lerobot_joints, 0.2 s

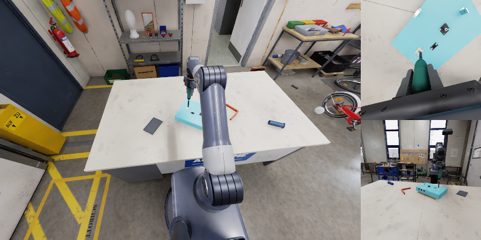R joints 0 63 41 2 77 -120, 688 8 242, -2 4 -100, -87 -49 0, 31. Torso joints 586. Base. Head -6 54. Camera 15 146 842, 58 -6 -81, -10 -99 0
{"j1.pos": 0.2, "j2.pos": 62.8, "j3.pos": 40.8, "j4.pos": 2.4, "j5.pos": 77.2, "j6.pos": -120.1, "grip.pos": 28, "t1.pos": 586.4, "forward.pos": 0.0, "left.pos": 0.0, "turn_left.pos": 0.0, "pan.pos": -5.9, "tilt.pos": 53.9}

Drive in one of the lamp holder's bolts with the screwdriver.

{"j1.pos": 0.1, "j2.pos": 63.4, "j3.pos": 39.9, "j4.pos": 2.4, "j5.pos": 77.5, "j6.pos": -120.0, "grip.pos": 19, "t1.pos": 586.5, "forward.pos": 0.0, "left.pos": 0.0, "turn_left.pos": 0.0, "pan.pos": -5.9, "tilt.pos": 53.9}
